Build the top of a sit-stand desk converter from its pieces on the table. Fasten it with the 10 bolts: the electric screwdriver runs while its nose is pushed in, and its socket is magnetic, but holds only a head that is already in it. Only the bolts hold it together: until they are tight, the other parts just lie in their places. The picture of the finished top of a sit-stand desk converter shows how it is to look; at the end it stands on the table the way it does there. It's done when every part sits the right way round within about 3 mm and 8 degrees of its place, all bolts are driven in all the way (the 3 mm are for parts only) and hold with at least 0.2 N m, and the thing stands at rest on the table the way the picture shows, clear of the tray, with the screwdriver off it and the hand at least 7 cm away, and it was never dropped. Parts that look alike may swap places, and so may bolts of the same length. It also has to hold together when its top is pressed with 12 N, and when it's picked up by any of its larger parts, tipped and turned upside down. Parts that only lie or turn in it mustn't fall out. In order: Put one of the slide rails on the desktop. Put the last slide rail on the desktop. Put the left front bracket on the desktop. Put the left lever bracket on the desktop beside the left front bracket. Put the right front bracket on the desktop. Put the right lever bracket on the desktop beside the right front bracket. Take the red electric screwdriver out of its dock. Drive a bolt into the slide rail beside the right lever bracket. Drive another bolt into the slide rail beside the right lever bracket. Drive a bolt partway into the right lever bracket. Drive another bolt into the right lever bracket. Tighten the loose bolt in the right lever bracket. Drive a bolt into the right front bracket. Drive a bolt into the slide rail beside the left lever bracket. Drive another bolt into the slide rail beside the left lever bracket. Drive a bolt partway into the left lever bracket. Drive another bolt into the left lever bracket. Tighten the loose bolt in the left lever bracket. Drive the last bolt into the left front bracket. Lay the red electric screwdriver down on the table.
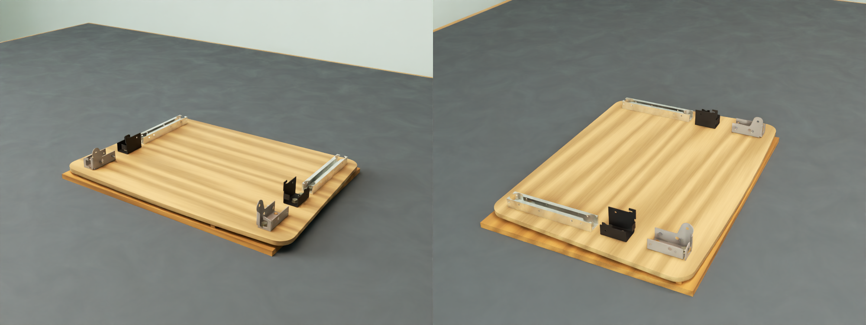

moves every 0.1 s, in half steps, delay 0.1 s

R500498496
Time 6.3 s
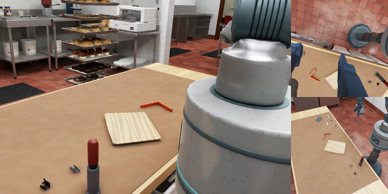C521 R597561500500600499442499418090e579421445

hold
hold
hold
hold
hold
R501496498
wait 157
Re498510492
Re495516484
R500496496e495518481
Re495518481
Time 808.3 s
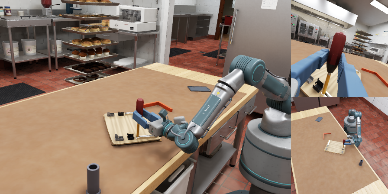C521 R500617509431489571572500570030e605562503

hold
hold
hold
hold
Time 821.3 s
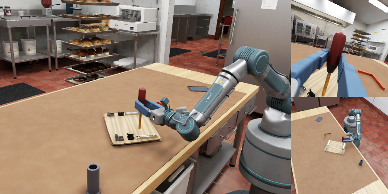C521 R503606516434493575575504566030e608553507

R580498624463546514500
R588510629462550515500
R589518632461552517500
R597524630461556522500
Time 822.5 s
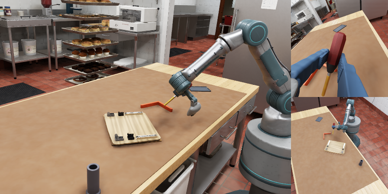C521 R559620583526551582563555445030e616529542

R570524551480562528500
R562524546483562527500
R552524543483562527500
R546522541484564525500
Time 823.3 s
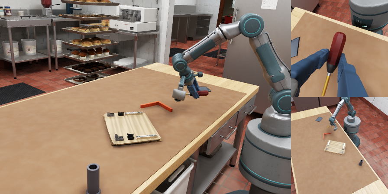C521 R581631603551583523468543416030e624524566

R506506551490564522500
R498502556488564521500
R494496565488564521500
R489490574489566519500
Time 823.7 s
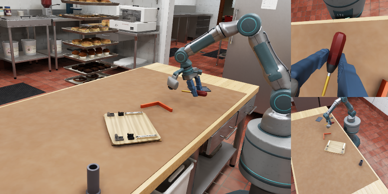C521 R581633614540591493426528439030e628524579

R485486581489566519500
R482486591487566520500
R479484598487564520500
R482482611487566520500
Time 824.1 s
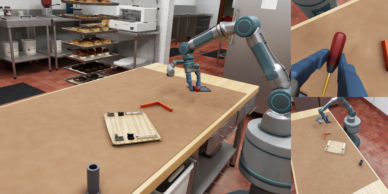C521 R577631632517594469403512481030e631528593

R484478624485570519500
R490480629485568519500
R497484624486558517500
R504502600489542515500
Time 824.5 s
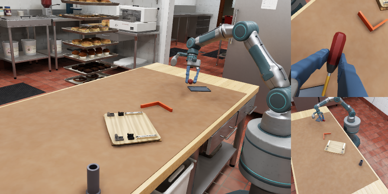C521 R575628658486589458404499529030e636535611

R510528572495524509500
R511542545498512503500
R510538526
R508528514
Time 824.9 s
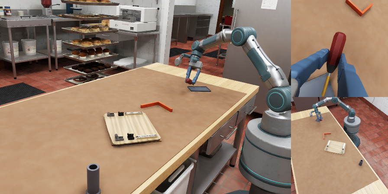C521 R577635674473586457411495545030e639545624

R507518508
R505512507
R504506505
R503502502
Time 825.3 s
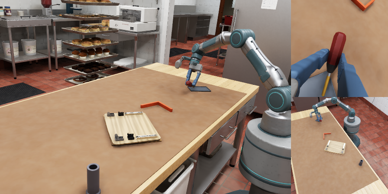C521 R578638676474586457411495545030e639547625

hold
hold
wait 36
R500496500
R502498505499502497500
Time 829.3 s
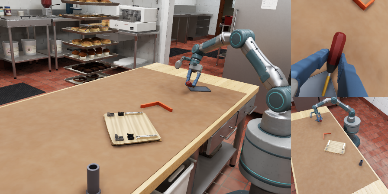C521 R578639676474587457411495545030e639548626

R504502509
R507502508
R505498507
hold
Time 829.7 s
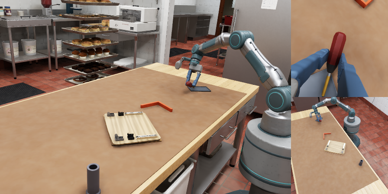C521 R579640678474587457411496546030e639550627

hold
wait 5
R501498498
R501500498
hold
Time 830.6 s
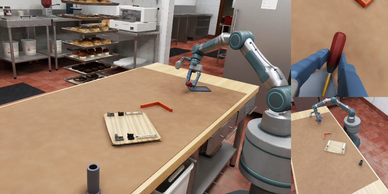C521 R579640679474587457411496546030e639550628

hold
hold
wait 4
R500496500
R503496504500500500500
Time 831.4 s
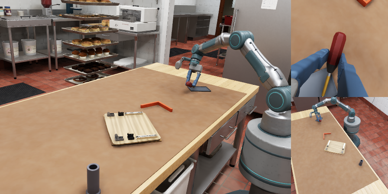C521 R579640679475587458411496546030e639550627

R504496505
R505494503
R506494501
R506496501
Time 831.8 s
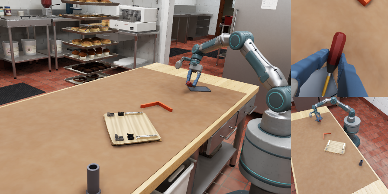C521 R580640680475587458411496546030e639551628

R503496502
R501496503
R502498505
R501498510503504499500
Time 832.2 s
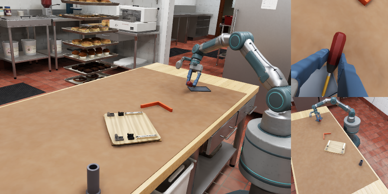C521 R580640681475587458411497546030e639551629

R490496513500516500500
R480496516500528500500
R475496520500532500500
R477496521502532501500
